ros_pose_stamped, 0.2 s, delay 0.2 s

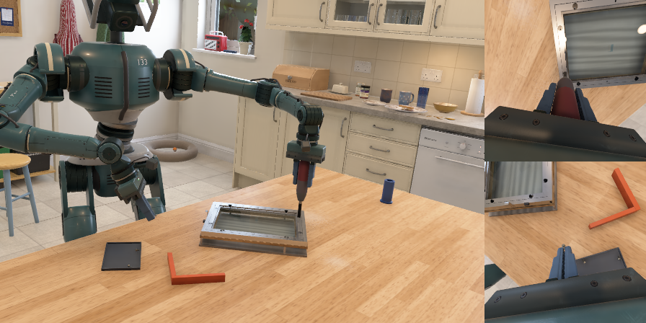R 461 -15 96, 18 46 -87, 92 -40 -2, 2. L 512 454 165, 0 0 -100, -79 -61 0, 35. Base. Camera 1623 -395 614, -84 47 -28, 47 88 7
right_pose: {position: {x: 0.4605, y: -0.0151, z: 0.0957}, orientation: {x: -0.809, y: -0.528, z: -0.210, w: 0.149}}
right_gripper: {position: 0.0019}
left_pose: {position: {x: 0.5123, y: 0.4544, z: 0.1653}, orientation: {x: -0.898, y: 0.440, z: -0.002, w: 0.000}}
left_gripper: {position: 0.0351}
base: {forward: 0.0000, left: 0.0000, turn_left: 0.000}

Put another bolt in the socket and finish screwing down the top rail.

right_pose: {position: {x: 0.4597, y: -0.0126, z: 0.0962}, orientation: {x: -0.791, y: -0.555, z: -0.210, w: 0.149}}
right_gripper: {position: 0.0004}
left_pose: {position: {x: 0.5122, y: 0.4546, z: 0.1598}, orientation: {x: -0.897, y: 0.441, z: -0.002, w: 0.000}}
left_gripper: {position: 0.0007}
